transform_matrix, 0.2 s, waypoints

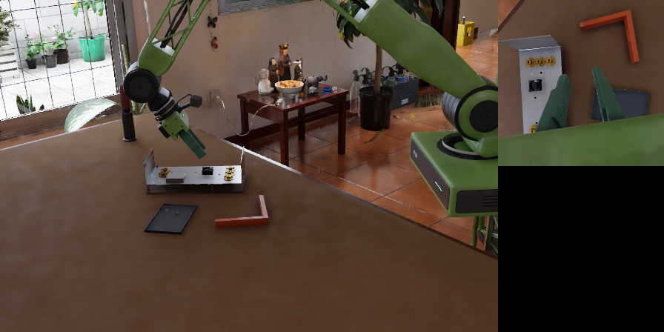R 751 -31 150, -55 -5 -83, -10 99 0, 34. Base. Camera 624 1420 725, 0 -92 -39, -100 1 -4
matrix: -0.829 -0.101 -0.549 0.751 -0.085 0.995 -0.054 -0.031 0.552 0.002 -0.834 0.150; gripper: 0.034
base: 0.000 0.000 0.000

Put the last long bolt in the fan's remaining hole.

matrix: -0.710 -0.382 -0.592 0.765 -0.290 0.924 -0.248 -0.018 0.642 -0.005 -0.767 0.138
